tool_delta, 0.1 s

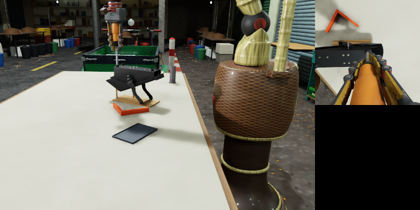R -197 132 1279, 0 100 2, -89 0 45, 25. Base. Camera 400, 0 31 95, 100 -1 0

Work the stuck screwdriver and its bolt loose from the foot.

R500499497502499500481 B500500500
